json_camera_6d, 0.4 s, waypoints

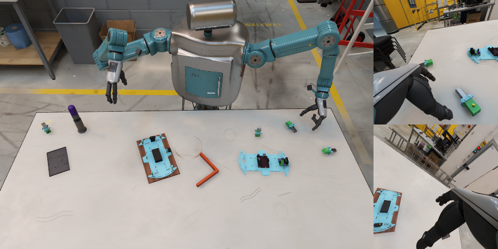R -289 -141 1152, 1 64 77, -28 74 -61, 96, tips 15 -12 123, 21 106 124, 4 106 125. L 643 -17 1419, -46 63 63, -44 -78 45, 57, tips 15 2 125, 15 -96 125, 6 -43 75. Base. Camera 1148, -1 -64 -77
{"right": {"position": [-0.289, -0.141, 1.152], "rotation": [0.959, 0.211, -0.188, -0.282, 0.739, -0.611], "gripper": 0.096, "thumb": [0.015, -0.012, 0.123], "index": [0.021, 0.106, 0.124], "middle": [0.004, 0.106, 0.125]}, "left": {"position": [0.643, -0.017, 1.419], "rotation": [-0.769, 0.067, -0.636, -0.442, -0.775, 0.452], "gripper": 0.057, "thumb": [0.015, 0.002, 0.125], "index": [0.015, -0.096, 0.125], "middle": [0.006, -0.043, 0.075]}, "base": [0.000, 0.000, 0.000]}

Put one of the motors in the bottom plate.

{"right": {"position": [-0.289, -0.141, 1.152], "rotation": [0.959, 0.211, -0.188, -0.282, 0.739, -0.611], "gripper": 0.096, "thumb": [0.015, -0.012, 0.123], "index": [0.021, 0.106, 0.124], "middle": [0.004, 0.106, 0.125]}, "left": {"position": [0.604, -0.026, 1.423], "rotation": [-0.478, -0.225, -0.849, -0.477, -0.745, 0.466], "gripper": 0.057, "thumb": [0.015, 0.002, 0.125], "index": [0.015, -0.096, 0.125], "middle": [0.006, -0.043, 0.075]}, "base": [0.000, 0.000, 0.000]}
